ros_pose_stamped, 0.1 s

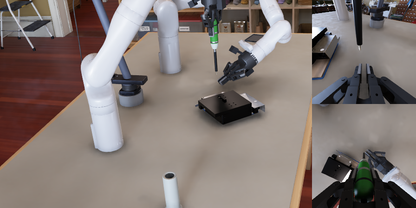R 323 141 263, 3 0 -100, 23 97 0, 31. L 346 171 38, -68 -57 -47, -64 76 1, 10. Camera 810 -1582 851, -36 82 -44, 93 35 -12
right_pose: {position: {x: 0.3230, y: 0.1409, z: 0.2629}, orientation: {x: 0.115, y: 0.993, z: 0.000, w: 0.013}}
right_gripper: {position: 0.0307}
left_pose: {position: {x: 0.3459, y: 0.1709, z: 0.0383}, orientation: {x: 0.295, y: -0.804, z: 0.175, w: 0.485}}
left_gripper: {position: 0.0100}

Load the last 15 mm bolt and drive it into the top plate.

right_pose: {position: {x: 0.3366, y: 0.1041, z: 0.2772}, orientation: {x: 0.178, y: 0.984, z: -0.001, w: 0.013}}
right_gripper: {position: 0.0004}
left_pose: {position: {x: 0.3591, y: 0.1846, z: 0.0538}, orientation: {x: 0.327, y: -0.810, z: 0.154, w: 0.463}}
